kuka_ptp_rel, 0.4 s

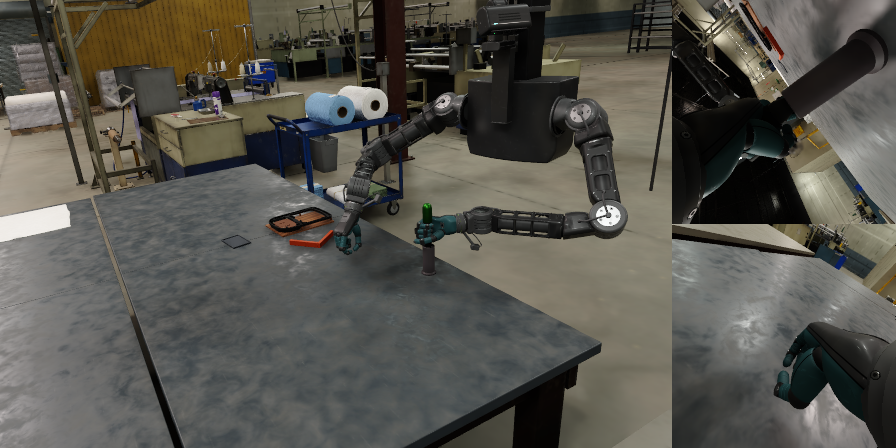R joints 42 50 -56 94 45 -52 42, 606 -237 76, -1 18 -98, 100 6 0, 2, tips 18 35 106, 19 59 108, 6 44 74, -10 41 65. L joints 26 30 -71 110 -51 -30 -5, 507 -47 145, 100 -4 -3, 4 100 5, 0, tips 35 -65 103, 20 -39 66, 5 -38 65, -10 -36 59. Torso joints 345. Base. Camera 1658 855 772, -63 -69 -36, -72 69 -8

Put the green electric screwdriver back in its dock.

R: PTP_REL {A1 0.06, A2 -0.04, A3 0.01, A4 -0.08, A5 0.04, A6 -0.01, A7 -0.06}
R: GRIP(1.6)
L: PTP_REL {A1 0.35, A2 -0.23, A3 0.34, A4 -0.82, A5 0.16, A6 0.64, A7 0.24}
SET_base({forward -0.3, left 0.1, turn_left 0.04})
